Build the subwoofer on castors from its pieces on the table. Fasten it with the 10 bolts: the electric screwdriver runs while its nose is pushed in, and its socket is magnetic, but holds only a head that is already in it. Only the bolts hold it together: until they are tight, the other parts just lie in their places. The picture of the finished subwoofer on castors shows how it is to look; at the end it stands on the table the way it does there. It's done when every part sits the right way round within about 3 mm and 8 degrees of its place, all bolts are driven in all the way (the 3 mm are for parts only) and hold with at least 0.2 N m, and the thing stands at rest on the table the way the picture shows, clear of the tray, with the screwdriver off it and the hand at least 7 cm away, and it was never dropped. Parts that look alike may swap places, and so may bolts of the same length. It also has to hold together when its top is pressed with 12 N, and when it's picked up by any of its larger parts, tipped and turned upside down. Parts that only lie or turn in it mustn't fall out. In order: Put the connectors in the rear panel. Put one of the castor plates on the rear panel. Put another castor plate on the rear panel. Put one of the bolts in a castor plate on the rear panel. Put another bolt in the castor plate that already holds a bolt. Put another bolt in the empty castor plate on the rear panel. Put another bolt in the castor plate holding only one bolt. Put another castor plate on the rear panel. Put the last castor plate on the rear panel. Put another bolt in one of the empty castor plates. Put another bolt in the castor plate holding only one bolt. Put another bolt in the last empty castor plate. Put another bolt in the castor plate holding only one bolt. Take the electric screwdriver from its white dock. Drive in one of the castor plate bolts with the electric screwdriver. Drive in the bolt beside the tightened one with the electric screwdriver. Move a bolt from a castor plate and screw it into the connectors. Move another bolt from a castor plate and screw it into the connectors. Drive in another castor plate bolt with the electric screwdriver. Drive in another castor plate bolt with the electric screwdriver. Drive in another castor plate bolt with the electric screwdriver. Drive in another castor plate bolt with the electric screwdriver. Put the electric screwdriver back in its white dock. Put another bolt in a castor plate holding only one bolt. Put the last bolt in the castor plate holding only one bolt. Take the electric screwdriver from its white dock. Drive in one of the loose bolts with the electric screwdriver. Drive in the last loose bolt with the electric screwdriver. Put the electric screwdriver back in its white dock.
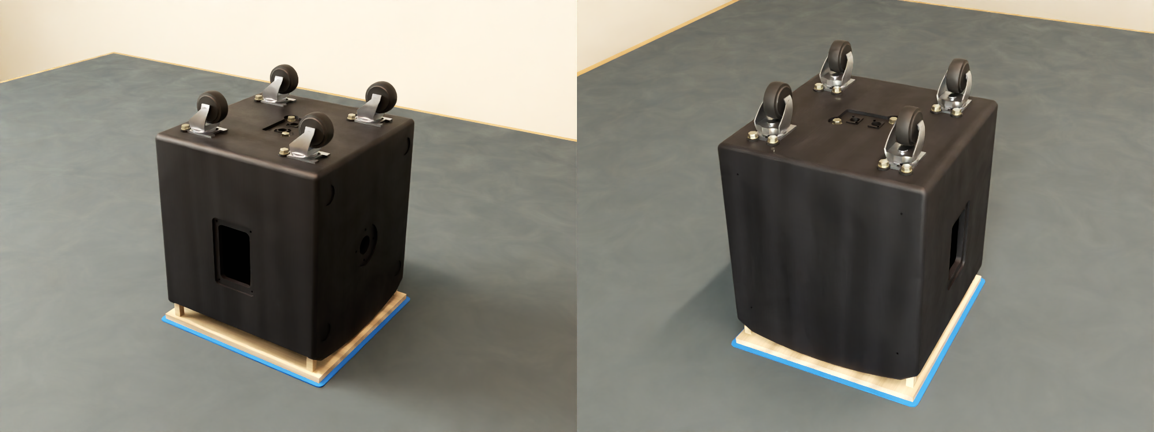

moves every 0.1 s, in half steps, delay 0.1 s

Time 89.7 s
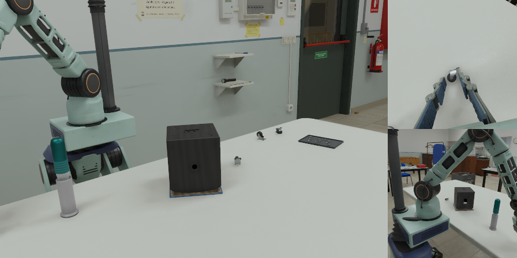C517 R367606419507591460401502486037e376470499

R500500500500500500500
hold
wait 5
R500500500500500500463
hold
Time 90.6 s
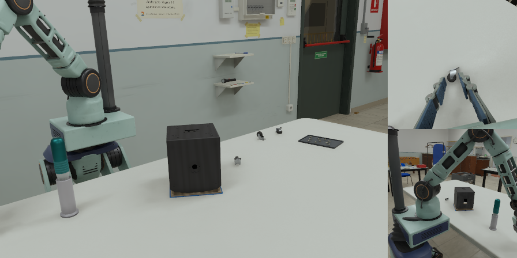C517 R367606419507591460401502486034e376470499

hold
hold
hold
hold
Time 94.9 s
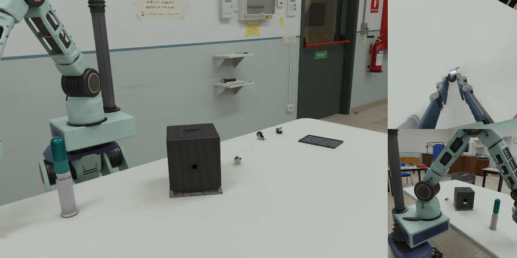C517 R375594421512591461401509491023e383464504

R577444512509518476500
R575446510511518473500
R572448506511516471500
R570450504513516471500
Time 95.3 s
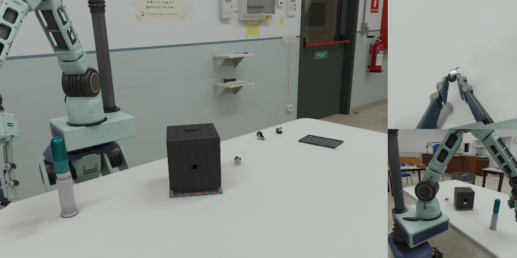C517 R391581423524591465404528506023e391458511

R568450506513518471500
R567448509515518473500
R565450511515518471500
R563454511517518471500
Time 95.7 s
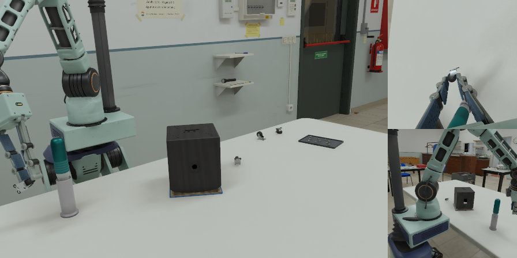C517 R407570426538588470414545523023e395455516

R563458511517518473500
R565460513519516473500
R567460515519516473500
R565462513521516473500
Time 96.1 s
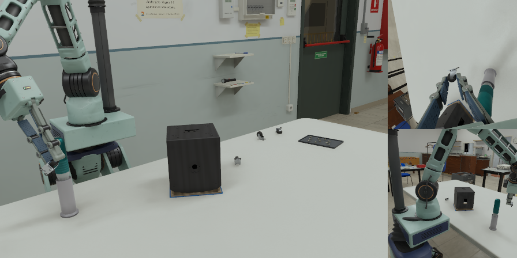C517 R421561429551582475428557541023e396454519

R567468517521516473500
R567472519521516475500
R567472521523516475500
R565472519523514475500
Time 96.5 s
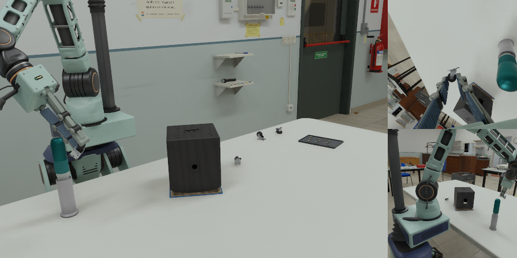C517 R437553433565574481448560561023e398453520

R565476521523512475500
R565478525525512477500
R568480529527512477500
R568484533527512477500
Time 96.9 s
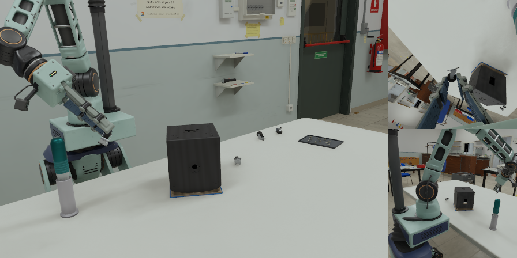C517 R452548439575565488465555576023e399453520

R568490537527512477500
R568492539527510479500
R570494538527510479500
R570496538527508479500
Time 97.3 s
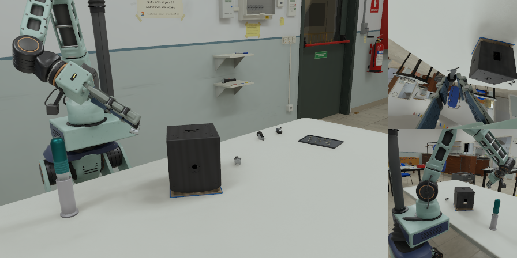C517 R468546447584553493480542589023e401454520

R572500542529508480500
R572504544529508482500
R574506546527506483500
R576508546527504483500
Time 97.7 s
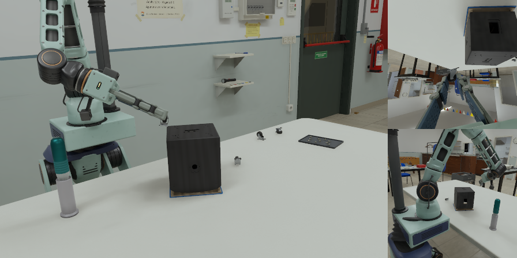C517 R484547457591542499490524597023e404455518

R577508550527504483500
R573508552525504485500
R567510551521504487500
R560518543517502489500
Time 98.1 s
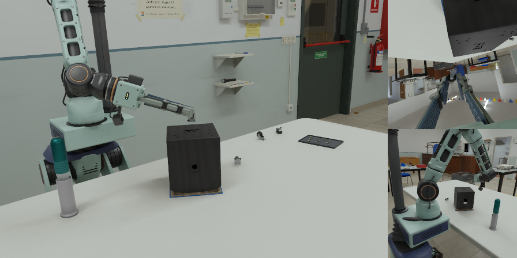C517 R500548469595531503495506600023e408457514

R548528534512500493500
R531534522508500496500
R517534511
R506528502
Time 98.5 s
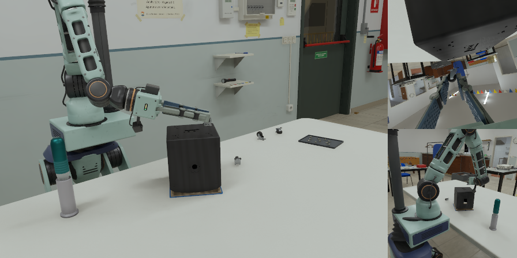C517 R508555474596527505495499600023e412461507

R500514500
hold
hold
hold
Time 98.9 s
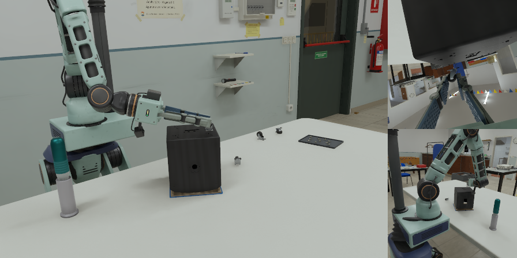C517 R508557474596527505495500600023e412462506

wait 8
R500502500
R502506500
R502508500
R502508500
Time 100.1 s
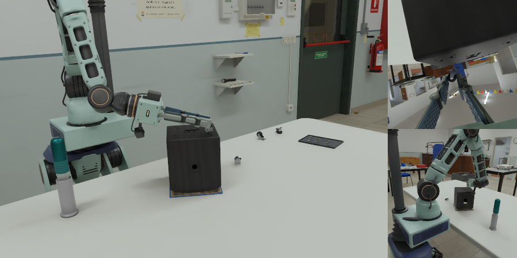C517 R508558474596527505495499600023e412463505

R502508500
R500510500
R500508500
R500506500
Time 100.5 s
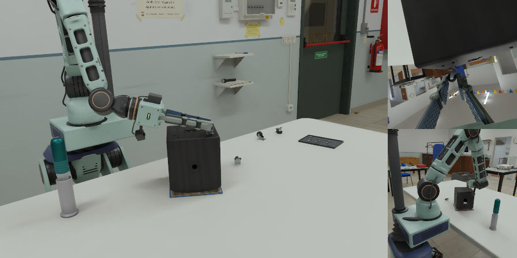C517 R508560474596527505495500600023e413464503

R500504502
R500504502
R500504500
hold
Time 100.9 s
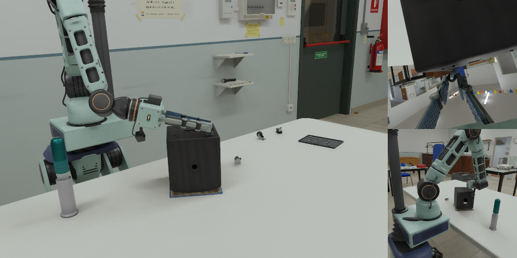C517 R508560474596527505495499600023e413464503

R500506500
R502506500
R500506500
R500500500
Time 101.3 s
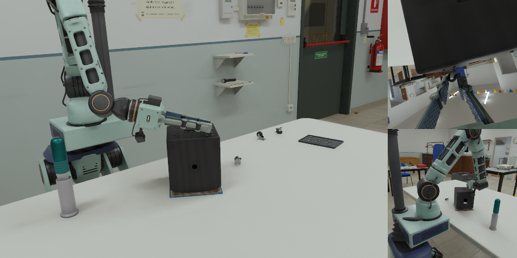C517 R508561474596527505495499600023e413465502

hold
hold
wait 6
R502500498
hold
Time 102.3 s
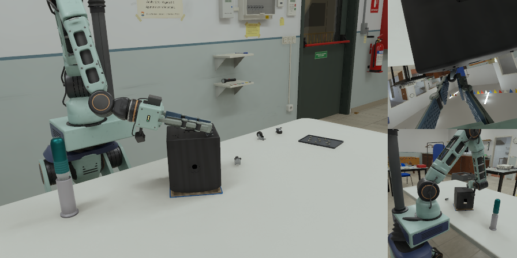C517 R508561474596527505495499600023e413464503

R500500500
hold
hold
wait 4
R500500500500500500515
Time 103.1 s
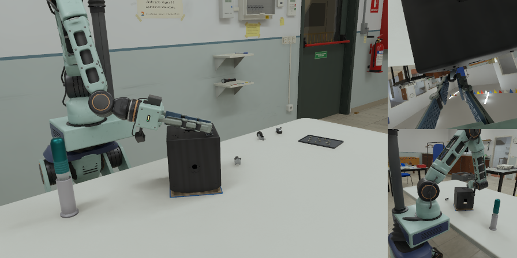C517 R508561474596527505495499600023e413464503

R500500500500500502511
hold
hold
hold
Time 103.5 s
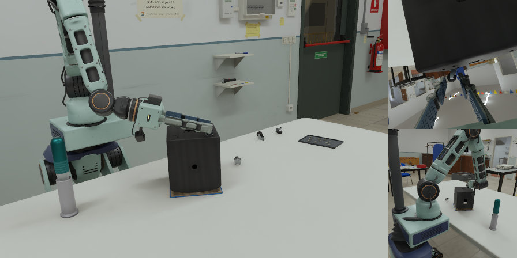C517 R508561474596528505495499600034e413464503

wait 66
R498498500
R488492499
R476482497498500500500
R470464498496496500500
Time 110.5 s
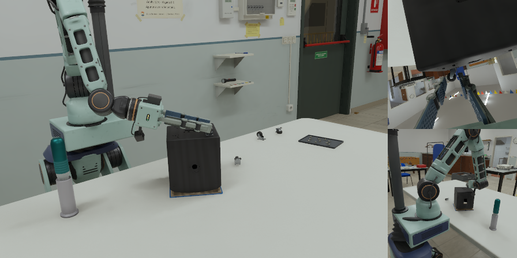C517 R507560474596528505495499600034e412463504

R476452501492488500500
R495458512486480501500
R513470523480474501506
R522482529478470501500
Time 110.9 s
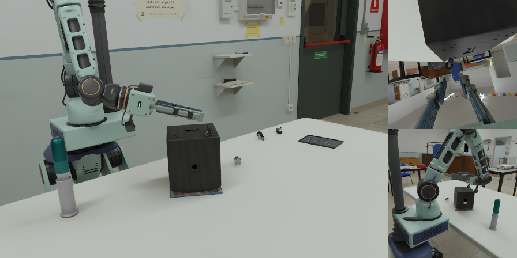C517 R503551475595529512485508599035e410459511

R522488529478468501500
R519492527478470503500
R521494527476470503500
R521494527476470501500
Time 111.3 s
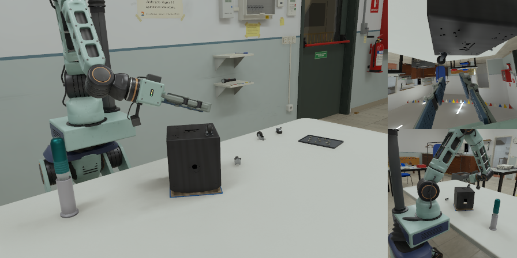C517 R507548482589535528463524590041e412459511

R519496523478470501500
R517498523478470501500
R517500523478470503500
R517500523478470503500
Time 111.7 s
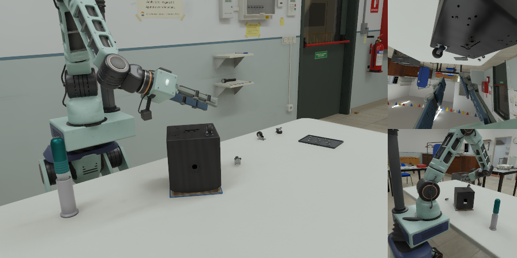C517 R511548487581542541443538573041e416460510

R517500521476470501500
R517504521476470501500
R517506521478470503500
R517508521478470503500
